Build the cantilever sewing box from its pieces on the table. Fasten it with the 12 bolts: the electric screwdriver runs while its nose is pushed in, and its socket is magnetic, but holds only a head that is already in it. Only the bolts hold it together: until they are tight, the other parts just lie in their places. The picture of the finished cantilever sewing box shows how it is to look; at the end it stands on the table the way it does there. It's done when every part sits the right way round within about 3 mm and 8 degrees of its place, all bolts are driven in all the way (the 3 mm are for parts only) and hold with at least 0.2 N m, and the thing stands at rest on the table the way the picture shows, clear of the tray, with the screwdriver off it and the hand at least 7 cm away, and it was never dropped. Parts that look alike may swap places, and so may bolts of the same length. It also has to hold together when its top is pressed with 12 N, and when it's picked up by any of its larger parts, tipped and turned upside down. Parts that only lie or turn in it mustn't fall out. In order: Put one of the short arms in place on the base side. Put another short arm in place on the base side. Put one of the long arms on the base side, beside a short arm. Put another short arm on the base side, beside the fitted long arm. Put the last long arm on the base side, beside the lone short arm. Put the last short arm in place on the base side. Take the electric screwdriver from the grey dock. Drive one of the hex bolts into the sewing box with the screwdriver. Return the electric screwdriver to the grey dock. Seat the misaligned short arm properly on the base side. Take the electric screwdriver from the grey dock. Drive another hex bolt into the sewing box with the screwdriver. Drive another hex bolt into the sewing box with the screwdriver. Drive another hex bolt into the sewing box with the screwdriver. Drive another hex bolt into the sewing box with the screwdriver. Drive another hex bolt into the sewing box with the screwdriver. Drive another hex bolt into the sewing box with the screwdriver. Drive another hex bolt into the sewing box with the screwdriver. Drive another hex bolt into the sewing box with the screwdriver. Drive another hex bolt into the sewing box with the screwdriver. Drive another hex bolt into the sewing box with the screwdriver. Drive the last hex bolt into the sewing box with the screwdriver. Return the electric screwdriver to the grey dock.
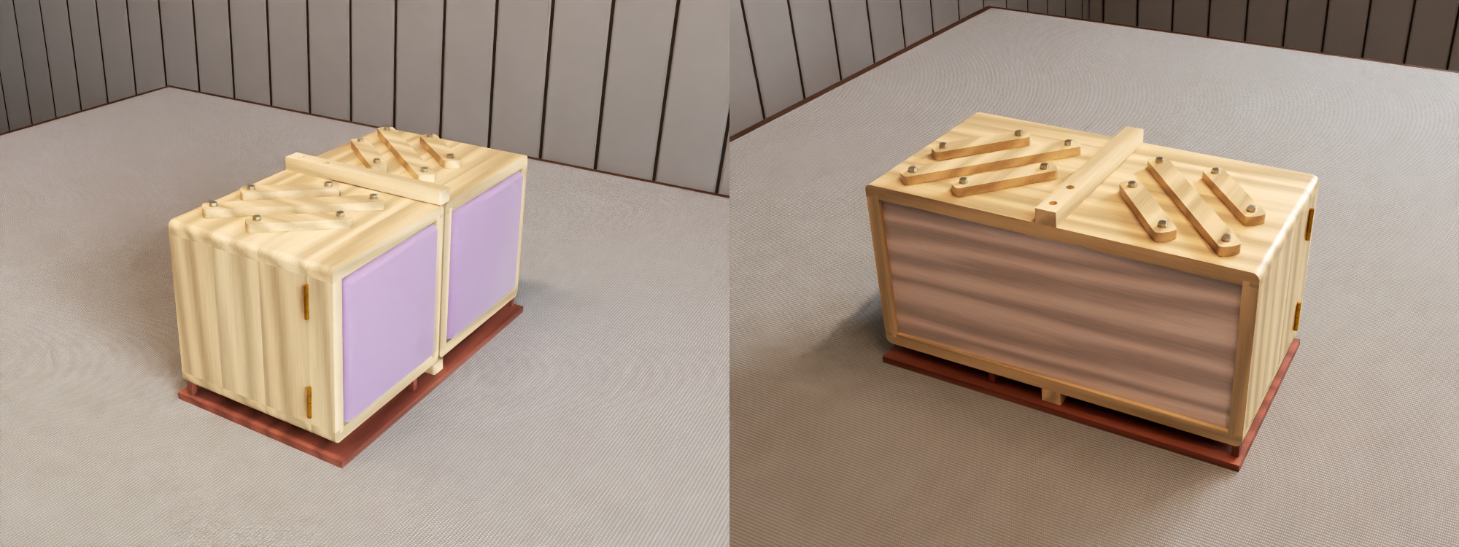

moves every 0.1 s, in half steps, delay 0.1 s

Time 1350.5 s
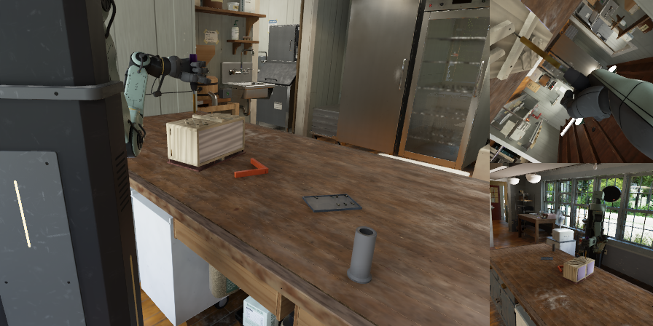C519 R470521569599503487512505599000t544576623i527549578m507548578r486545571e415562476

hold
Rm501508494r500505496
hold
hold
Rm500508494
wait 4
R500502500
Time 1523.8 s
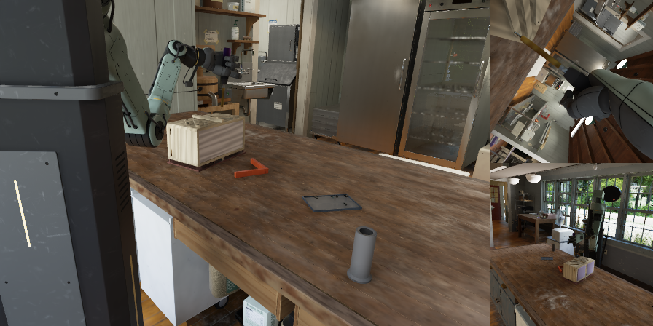C519 R499516571598511486514506599000t544576623i527550577m507549577r487545571e429556482

R458518537500486488500
R476524520501492494500
R493522507
R499516502i501507493r500502498
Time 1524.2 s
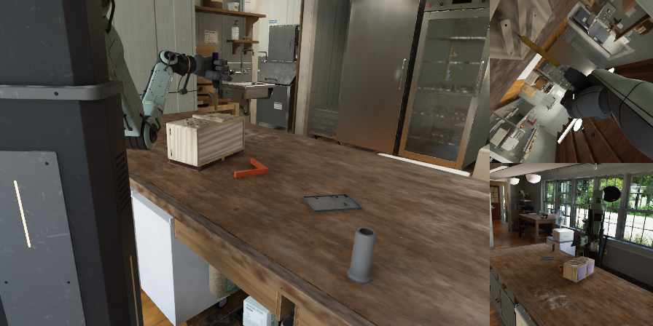C519 R491520579600503494506505600000t544576623i527549577m507548577r486545570e425557480

hold
hold
hold
R501498498499500502500r501502498
hold
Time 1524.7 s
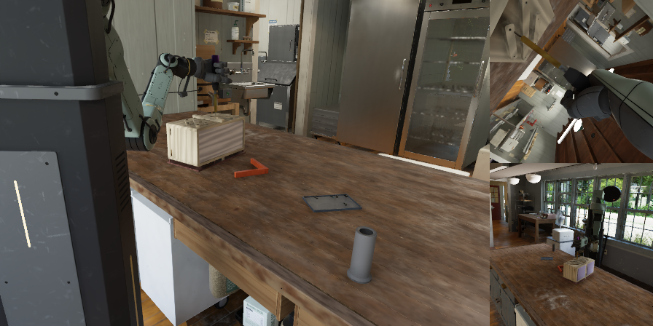C519 R491521579600503494506505600000t544576623i527550577m507548577r486545571e424558479

R500498500501500503500
hold
hold
hold
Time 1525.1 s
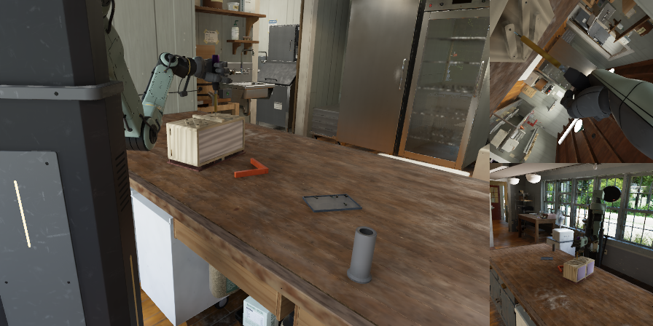C519 R491521579600504494506505600000t544576623i527550577m507548577r487545571e424558479

Rr499501498
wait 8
Rr500502497
hold
hold
hold
